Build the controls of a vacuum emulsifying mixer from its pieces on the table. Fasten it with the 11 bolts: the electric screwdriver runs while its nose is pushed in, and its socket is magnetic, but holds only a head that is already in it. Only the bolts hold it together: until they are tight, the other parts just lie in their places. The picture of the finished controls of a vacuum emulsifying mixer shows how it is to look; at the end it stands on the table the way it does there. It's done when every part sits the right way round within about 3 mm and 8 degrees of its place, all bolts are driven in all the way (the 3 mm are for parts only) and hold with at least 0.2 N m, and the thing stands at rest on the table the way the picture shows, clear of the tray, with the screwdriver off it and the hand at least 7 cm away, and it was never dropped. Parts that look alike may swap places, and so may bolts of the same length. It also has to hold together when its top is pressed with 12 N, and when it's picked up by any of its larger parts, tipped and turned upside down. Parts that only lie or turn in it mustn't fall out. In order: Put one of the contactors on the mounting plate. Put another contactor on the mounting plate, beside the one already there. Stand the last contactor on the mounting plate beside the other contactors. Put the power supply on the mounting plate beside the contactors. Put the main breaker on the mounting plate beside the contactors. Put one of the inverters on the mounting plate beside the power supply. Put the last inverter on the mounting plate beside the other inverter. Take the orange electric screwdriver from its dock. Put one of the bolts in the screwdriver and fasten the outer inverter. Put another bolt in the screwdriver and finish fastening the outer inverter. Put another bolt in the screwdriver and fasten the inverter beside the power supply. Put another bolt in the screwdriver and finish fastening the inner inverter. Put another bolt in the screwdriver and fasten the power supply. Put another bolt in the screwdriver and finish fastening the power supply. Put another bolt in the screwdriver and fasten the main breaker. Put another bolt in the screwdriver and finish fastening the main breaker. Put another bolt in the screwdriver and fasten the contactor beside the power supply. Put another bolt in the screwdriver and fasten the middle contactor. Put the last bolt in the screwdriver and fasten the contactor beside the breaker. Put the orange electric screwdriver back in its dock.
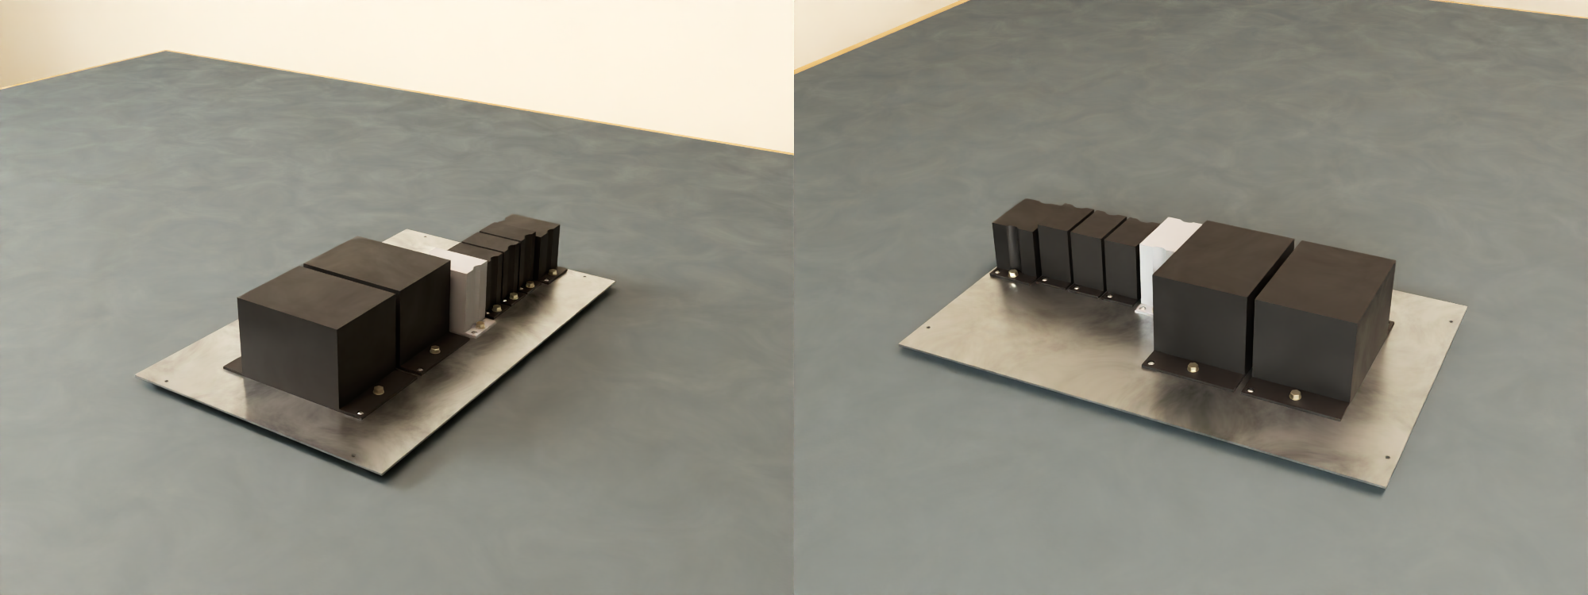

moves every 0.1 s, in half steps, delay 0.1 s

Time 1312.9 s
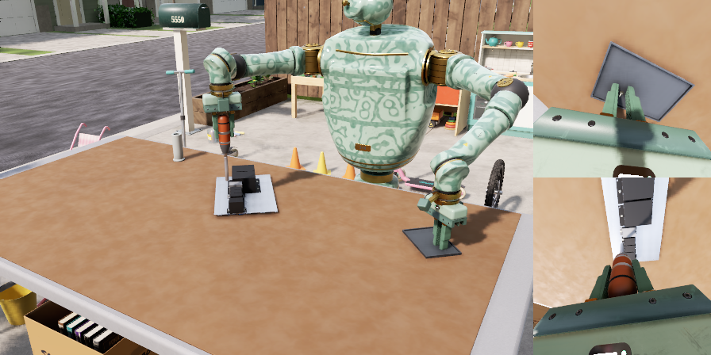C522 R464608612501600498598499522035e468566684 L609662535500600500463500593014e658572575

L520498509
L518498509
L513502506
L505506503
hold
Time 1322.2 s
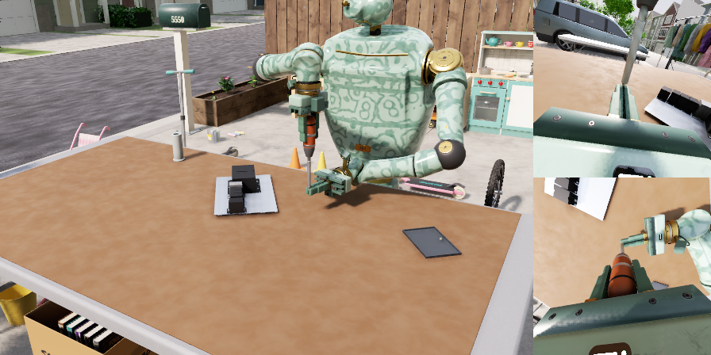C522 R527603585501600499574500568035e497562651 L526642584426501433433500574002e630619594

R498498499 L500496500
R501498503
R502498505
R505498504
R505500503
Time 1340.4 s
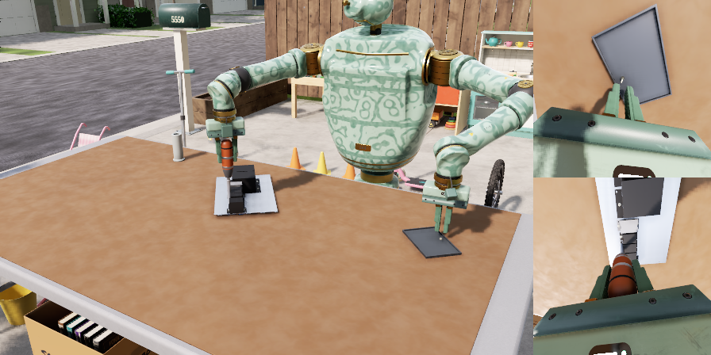C522 R466625606500600498597500522035e471577679 L613657547499600500410499544011e672575580

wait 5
R500506500 L500504496
R500498500 L499512488499500497500
R502490501 L497518488
R501486503 L497522492
R499480502 L500516496
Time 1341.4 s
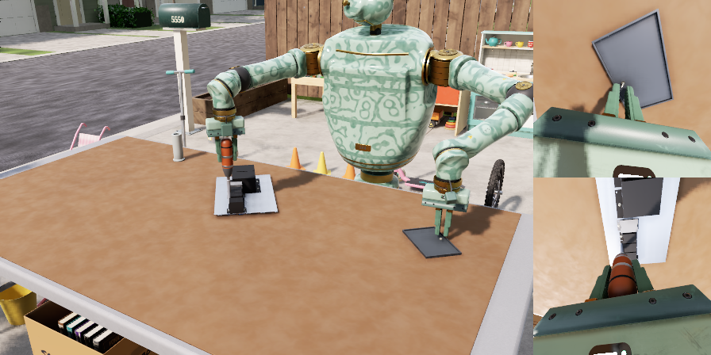C522 R466624606500600498597500522035e471576679 L613659545501600500410500544011e670576579

R497468501 L502506501499500502496
R498462499
R498460499
R499454502 L497502501
R499444502 L492502503500500500497
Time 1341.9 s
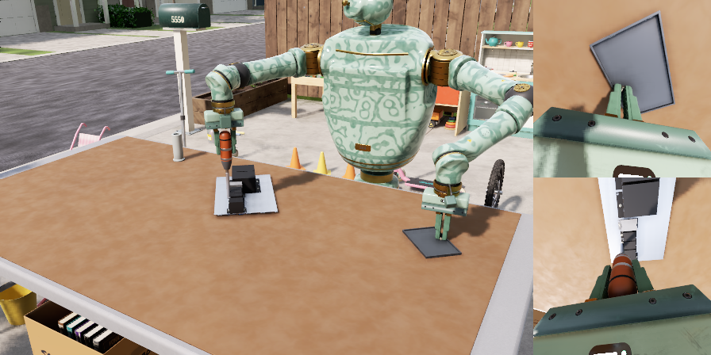C522 R465618606501600498597500522035e471573679 L613661545500600500410500544006e670577579

R500448500 L485502504
R498464499 L479502503
R497480501 L481502502
L493502501500498500504
hold
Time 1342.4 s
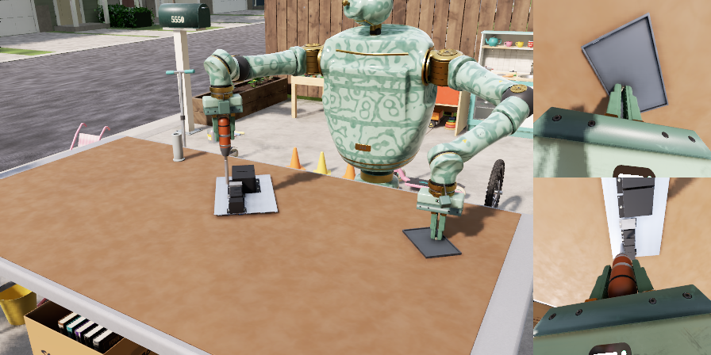C522 R465608606501600498597500522035e471567678 L609661545500600500410500544006e667578578

hold
L504498506
L507498514
L507502512
L506506507
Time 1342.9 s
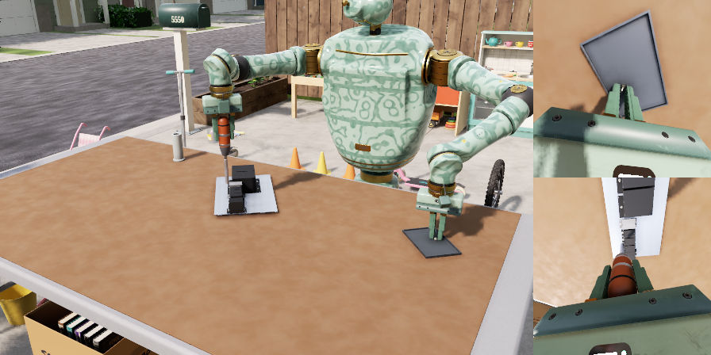C522 R465608606501600498597500522035e471567678 L610661546500600500410500544010e668578579

L501506503
hold
L499504502500500500490
hold
hold
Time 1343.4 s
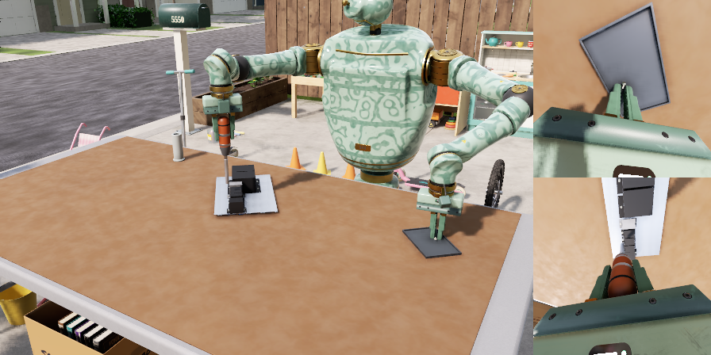C522 R465607607501600498597500522035e471567678 L610662547500600500410500544002e668578579

hold
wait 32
L503498499
L503488499
R504496500 L497478501499502502500
R509494500 L488470506496502505500
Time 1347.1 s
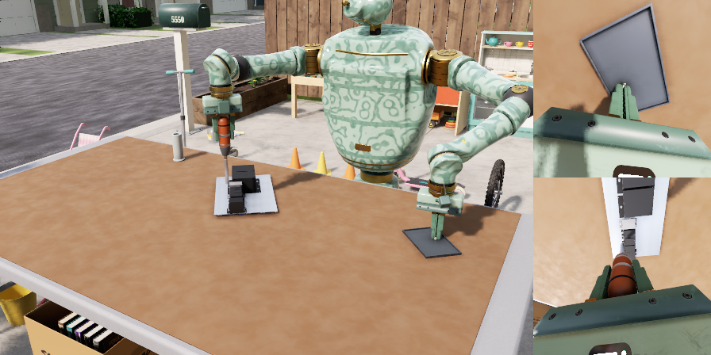C522 R465608606501600498597500522035e471567678 L610661547500600500410500544002e668578579

R520494496500496500500 L471474515490504511500
R531492490500492500500 L450482521482506520500
R543490485500490500500 L428490530474508527500
R555484482500488500500 L411488538466512535500e505508503
R565482480500484500500 L399486545461514537500
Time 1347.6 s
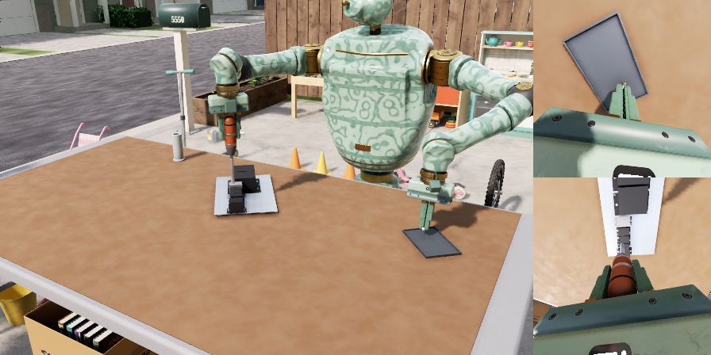C522 R471607604501600498596500527035e472566676 L600656550488598488412495548002e671577580

R576480476500482500500 L394484547459514540500
R579478473500480500500 L389482547457512539500
R581480474500480500500 L391480548457512539500
R578482475500480500500 L390478550455510539500
R578480475500482500500 L394478551453510538500
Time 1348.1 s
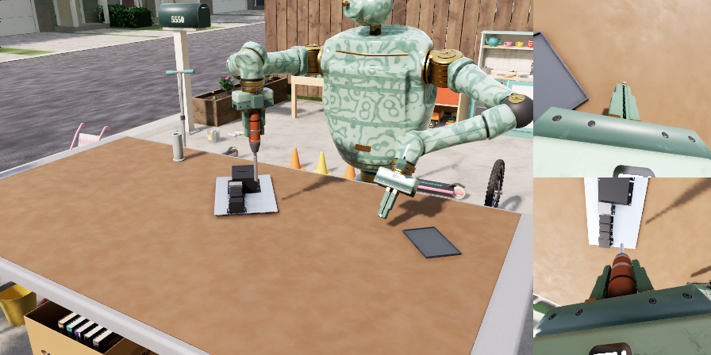C522 R490602598501600499591500542035e478563669 L573652562455579458422488561002e666586580

R579480473498482499500 L394478551453508538500
R577478472498482499500 L396480552452508537500
R576476474501480498500 L397480553452506537500
R577476477500480500500 L399478554452504535500e411576542
R572480479500482500500 L408478549454504531500
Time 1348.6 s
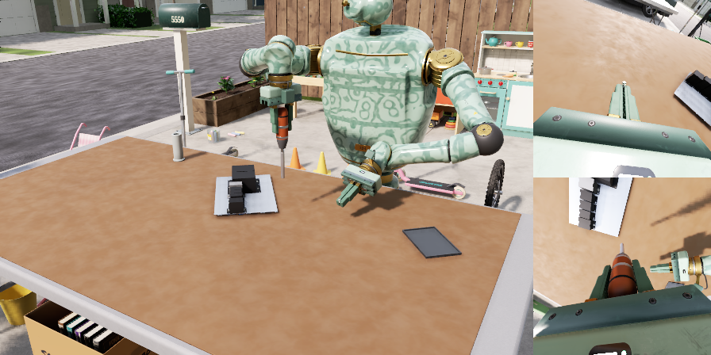C522 R510598591501600499582499557035e487559659 L545647574432538437430492571002e648607585

R562480481498486499500 L421478545460502528500
R548488483498488499500 L442484534470502521500
R536494488500490500500 L460488523480500515500
R523506493500494500500 L478494514488500507500
R512518497
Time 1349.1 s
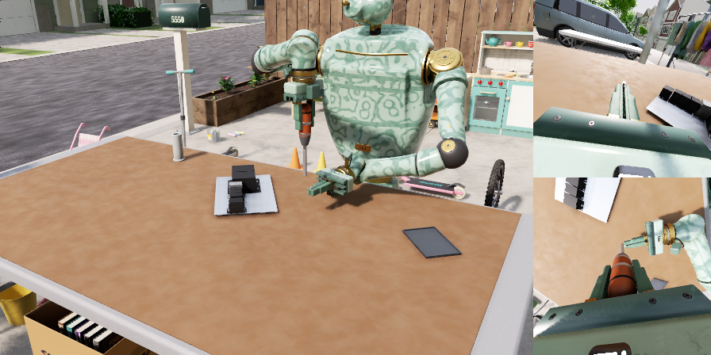C522 R525594586502600499574499567035e497556652 L527643584426503432432499574002e631618594

R505524498e499526497
R503518499
R502510501
hold
hold
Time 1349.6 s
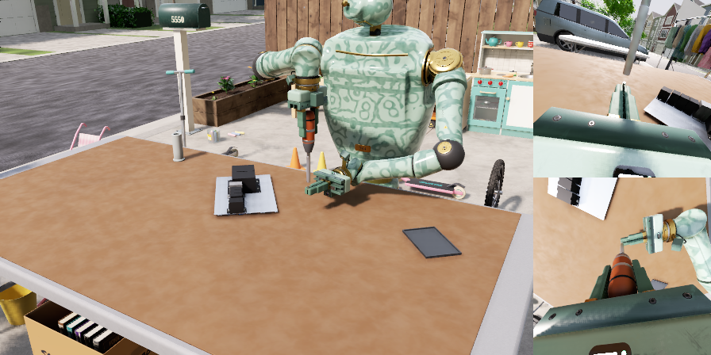C522 R526599585502600499574499568035e497561651 L526642584426500432432500574002e629619595

hold
hold
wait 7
R502502501
R502508501
R502510501
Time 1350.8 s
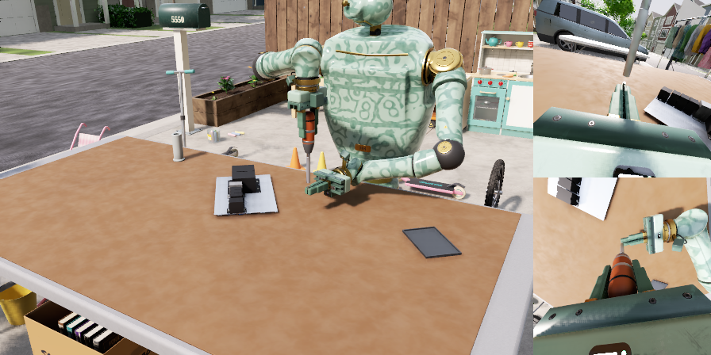C522 R526600585502600499574500568035e497561651 L526642584426500432432500574002e629619595

R501508503
R499506502
R500504500
R500502500
R500500500
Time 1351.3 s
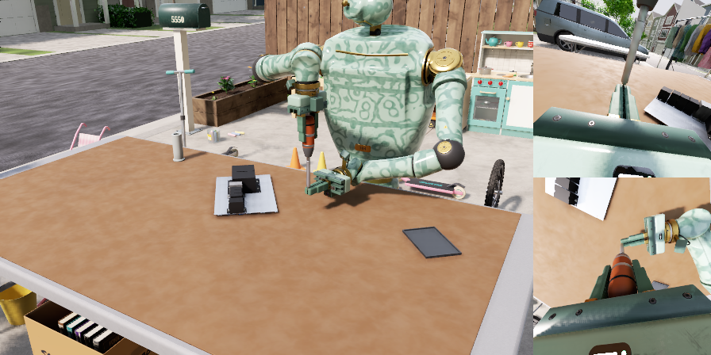C522 R526603585502600499574499568035e497563651 L526642584426500432432500574002e629619595

R499498502 L501496503
R500498504
R502498505
R505498503
R504498500
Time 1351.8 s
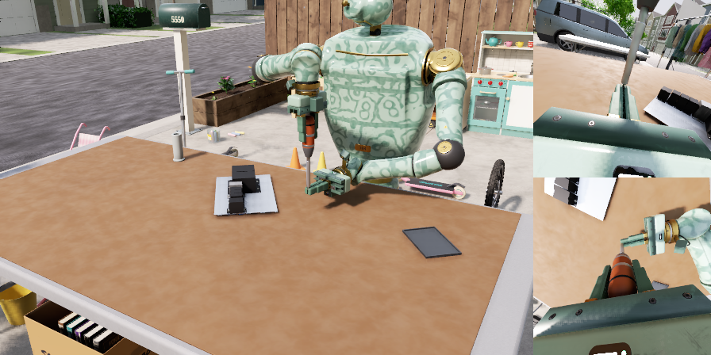C522 R526603586502600499574500568035e497563651 L526642585426501432432500574002e629619595

R504500497
R501500498500504500500
R499500502498512499500
R498500504498530499500
R500502504498550499500
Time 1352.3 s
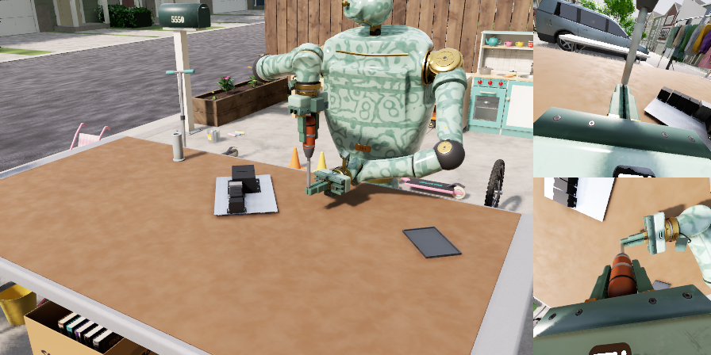C522 R526603585501600499578500563035e497563651 L526642584426501432432500574001e629619595

R501502503500566500500
R502504501500576500500
R502504501500580500500
R501504503500582500500
R501502503500584500500
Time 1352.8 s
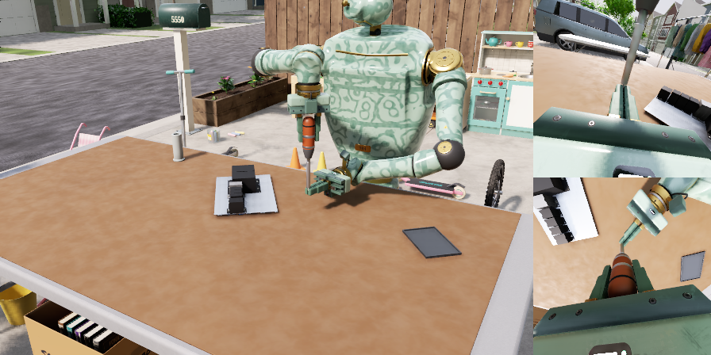C522 R526604585500600498600500504035e496558652 L526643585426501432432500574001e630619595

R502502501500584500500
R502502501500584500500
R502502501500584500500
R502502501500578500500
R502502501500568500500
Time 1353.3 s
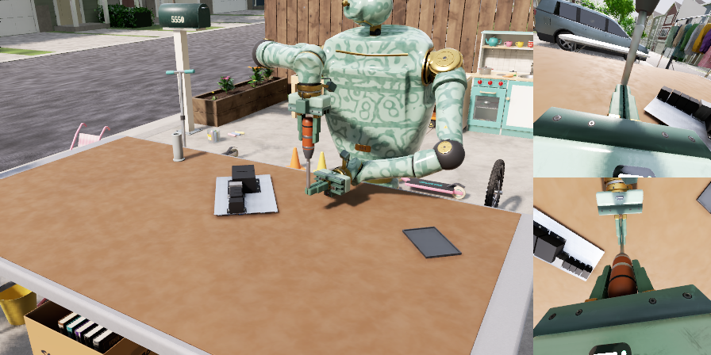C522 R527604585499600499575500434035e497551652 L526643585426501432432500574001e629619595

R502502501500542500500
R502502501500510500500
R501502503500474500500
R501502503500444500500
R502502501500424500500
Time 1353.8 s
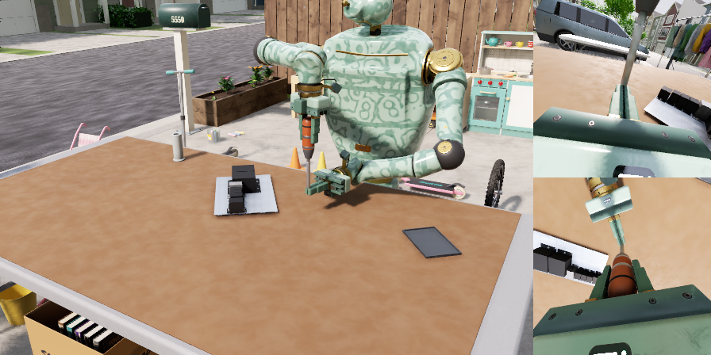C522 R527604585499600499566500425035e498549652 L526643584426501432432500574001e629619595

R502502501500414500500
R501502503500418500500
R501502503500428500500
R499502502500450500500
hold
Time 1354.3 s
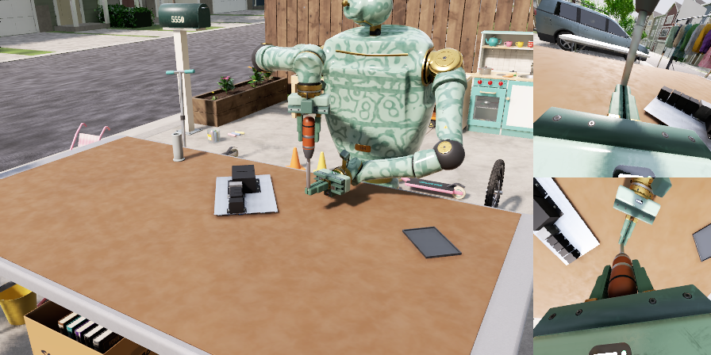C522 R527604585500600498598500482035e497554652 L526642585427501432432500573001e629619595

hold
hold
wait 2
R502500501500492500500
R502498501500482500500
R502498501500466500500
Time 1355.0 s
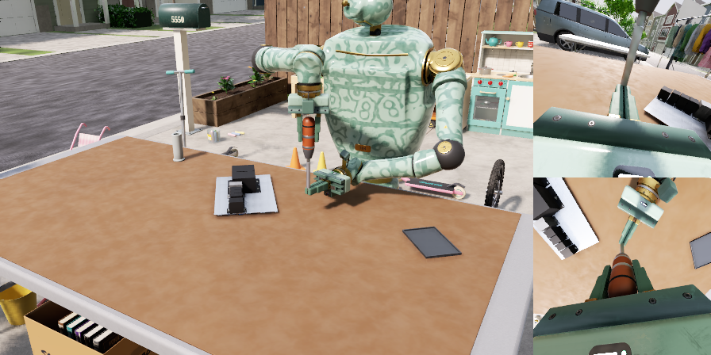C522 R527604585500600498599500489035e497555652 L526642584426501432432500574001e629619595

R501498503498450499500e498524499
R501498503498440499500
R501498503501436498500
R502500501501446498500
R500498500500462500500
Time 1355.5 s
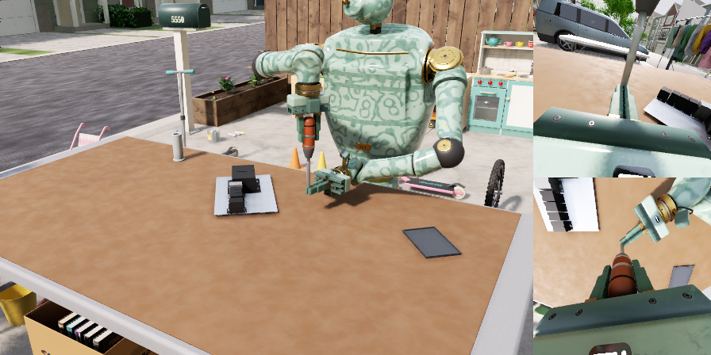C522 R526604586501600499593500536035e497560652 L526642585427500432432500573001e629618595

R502498501500478500500
hold
hold
hold
hold
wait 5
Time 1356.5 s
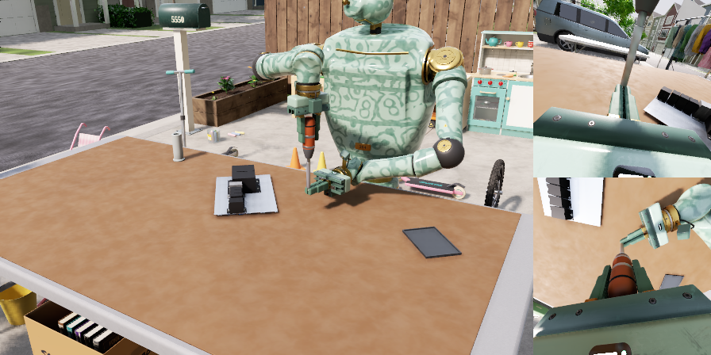C522 R526604585501600499588500548035e497561651 L526642584426500432432500574002e629618595

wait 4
L500500500500500500515
L500500500500500500507
hold
L501498503
R499492502 L505498504
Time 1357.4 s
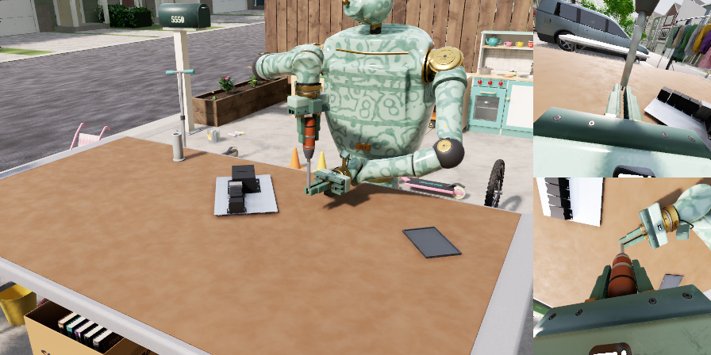C522 R527604585501600499588500548035e497562651 L526642584426501432432500574007e629618595

R499484502 L511498510
R499474502 L520498514e512504493
R496464505 L530498516502500496500
R484464506500502500500 L540498510506500492500
R466478511500504500500 L549494494514500484500
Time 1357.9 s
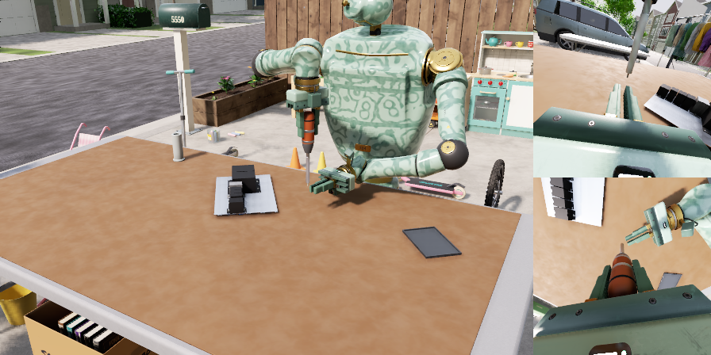C522 R525599586501600499588500548035e497559651 L530642587426503432432500574007e632619594

R448498515500508500500 L560494480523500475500
R426514520500510500500 L573492464531500468500
R411518524500512500500 L584490458536500462500
R403518527500512500500 L595488459538500458500e583412455
R400516528500514500500 L598488460538500456500
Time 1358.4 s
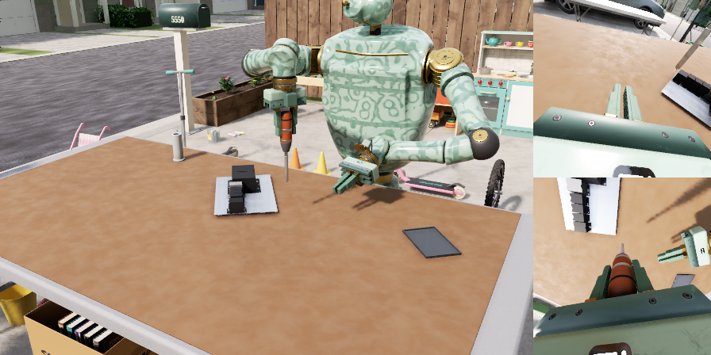C522 R508600590501600498591500540035e488560658 L549641580432538438432500574007e649609586

R399518525500514500500 L601490459538500456500
R398520525500514500500 L601488459539500454500
R399522525500514500500 L600488461539498454500
R404520525499512502500 L602488462541498455500
R411518524499512502500 L604486463541498455500
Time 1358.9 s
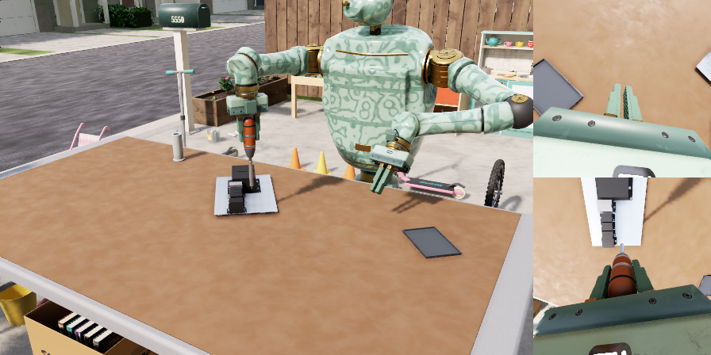C522 R481606596501600498596499529035e478564668 L575638570455579458432501574007e669585580

R426516520500510500500 L604484463540500457500
R444522516500508500500 L606484464540500457500
R464536510 L600484466539500459500
R481546507 L587484470532500464500
R494548504500502500500 L568486477524500472500
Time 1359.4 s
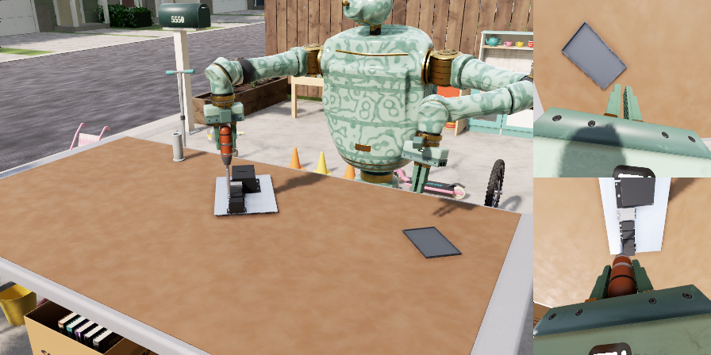C522 R466614600501600498597499522035e475569672 L601634561488599489433500574007e678572583

R500536500 L547490485518498480500
R503520499 L528492491510498487500
R502506501
hold
hold
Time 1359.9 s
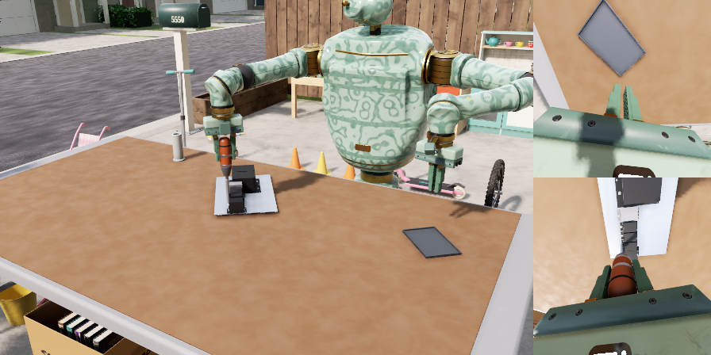C522 R465622600501600498598499522035e475573673 L610632558500600500432500574007e678569582

R502496501
hold
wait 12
R504498500
R506500501
R506502501
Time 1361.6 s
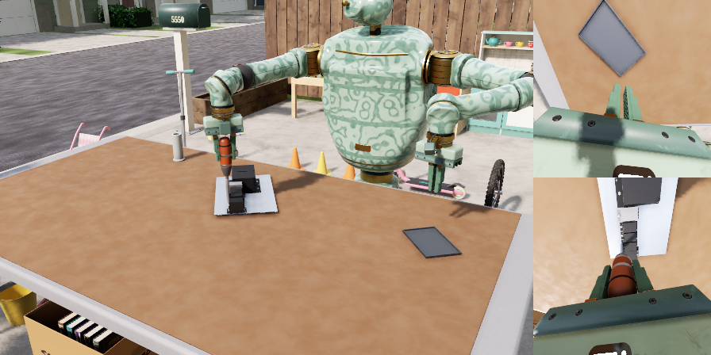C522 R466622600501600498598499522035e475573673 L610632558500600500432500574007e678569582

R502502501
R502502501
R502502501
R502502501
R501502503
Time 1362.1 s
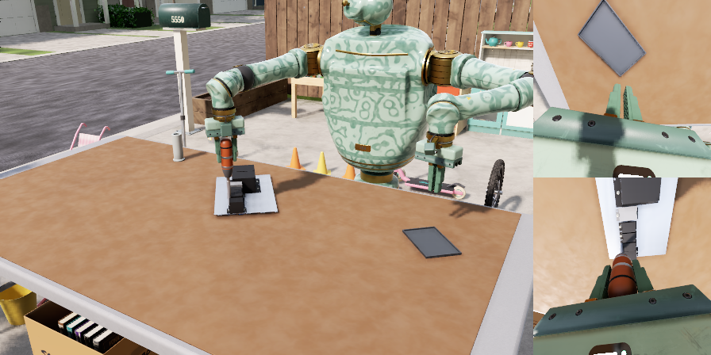C522 R466623600501600498598500522035e475574673 L610632558500600500432500574007e678569582

R502502501
hold
R501500498
hold
R498500499
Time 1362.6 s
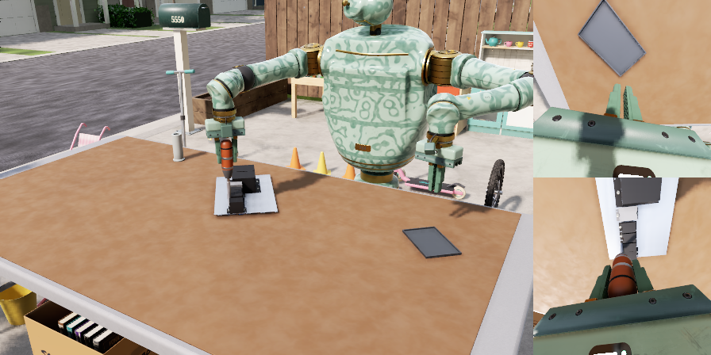C522 R466624600501600499598500522035e475574672 L610632558500600500432500574007e678569582

R499500502
R498498504
R500498504
R501498503
R502498501
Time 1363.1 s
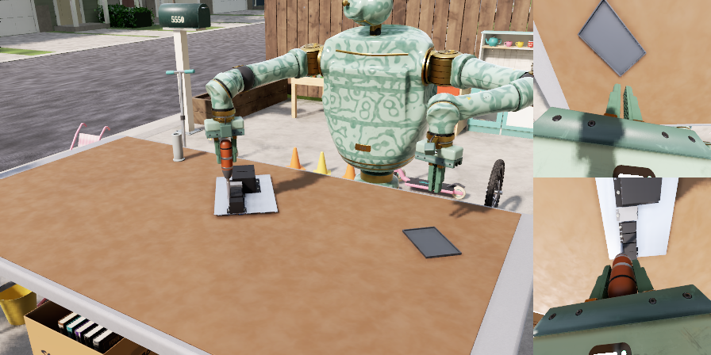C522 R466624600501600498598499522035e475575673 L610633558500600500432500574007e678569582

hold
hold
R500498500
hold
Re504516497
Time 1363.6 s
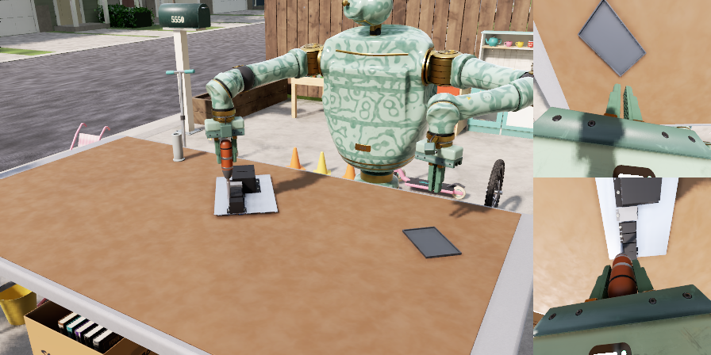C522 R466624600501600498598499522035e475575673 L610632558500600500432500574007e678569582

hold
R502504501
R502508501
R502512501
R500512500
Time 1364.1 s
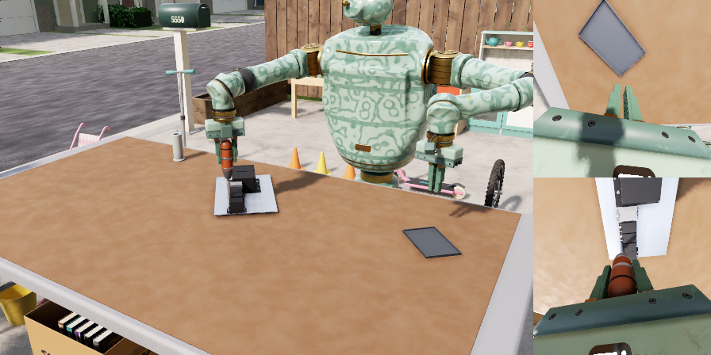C522 R466624600501600498598500522035e476577672 L610632558500600500432500574007e678569582

L500500500
hold
hold
R500510500
hold
